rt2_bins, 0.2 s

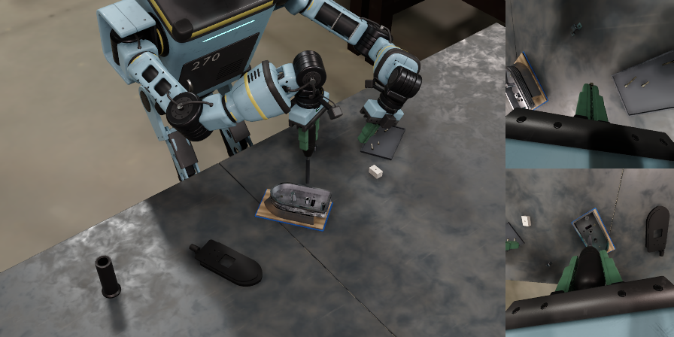R 565 -38 1018, 1 0 -100, 34 -94 1, 35. L 497 221 839, -21 -44 -87, 15 87 -47, 2. Base. Camera 1573 -868 2164, -61 40 -69, 58 81 -4

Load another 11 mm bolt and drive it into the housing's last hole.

0 106 140 148 129 129 128 255 127 101 136 111 164 156 255 128 128 128
